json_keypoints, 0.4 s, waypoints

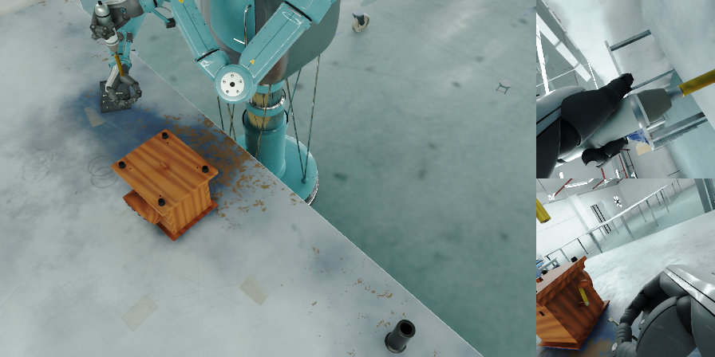R 433 -84 111, -12 93 -34, 99 12 -2, 0, tips 18 40 106, 19 53 107, 7 43 68. L 496 -31 379, 83 43 -34, -49 87 -10, 0, tips 65 -96 79, 21 -34 78, 5 -33 68. Base. Camera 798 879 1042, -40 -43 -80, -74 67 1
{"right": {"points": [447.6, -195.8, 151.7, 423.3, -85.2, 110.7, 443.1, -82.8, 110.4], "thumb": [18.0, 40.0, 106.0], "index": [19.1, 52.7, 107.4], "middle": [6.8, 43.4, 68.0]}, "left": {"points": [396.6, -82.8, 420.1, 491.5, -22.0, 377.9, 501.4, -39.3, 379.9], "thumb": [64.8, -95.9, 79.1], "index": [21.0, -33.6, 77.9], "middle": [5.1, -33.4, 67.8]}, "base": [0.0, 0.0, 0.000]}

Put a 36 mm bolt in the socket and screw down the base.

{"right": {"points": [451.6, -183.3, 146.3, 433.8, -64.5, 137.6, 453.9, -63.3, 137.3], "thumb": [18.0, 41.1, 105.7], "index": [19.4, 50.9, 106.3], "middle": [6.8, 43.4, 68.1]}, "left": {"points": [396.5, -82.8, 421.4, 491.3, -22.1, 378.7, 501.2, -39.4, 380.7], "thumb": [64.5, -95.8, 79.3], "index": [21.2, -33.2, 71.5], "middle": [5.1, -36.0, 61.7]}, "base": [0.0, 0.2, 0.000]}
